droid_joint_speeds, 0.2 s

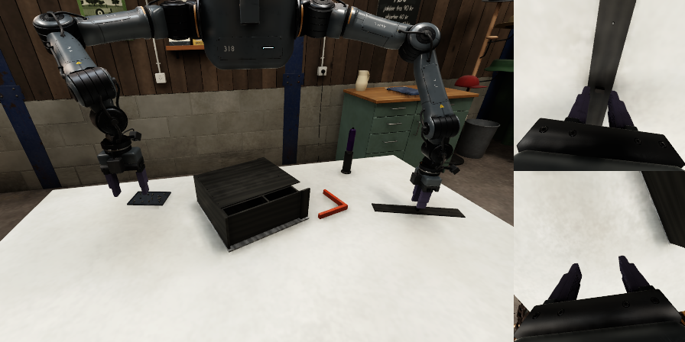R joints 79 64 -104 104 -68 -10 128, 410 -371 209, -1 1 -100, -1 100 1, 68. L joints 64 67 -125 70 -31 8 -3, 327 596 40, 0 0 -100, 97 -22 0, 34. Torso joints 565. Base. Camera 1046 -52 581, -88 6 -46, 8 100 -2

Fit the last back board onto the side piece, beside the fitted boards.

[0.00, 0.00, 0.00, 0.00, 0.00, 0.00, 0.00, 0.28, -0.15, -0.12, 0.01, -0.18, 0.11, 0.07, 0.03, 0.64, 0.000, 0.000, 0.000, 0.00]
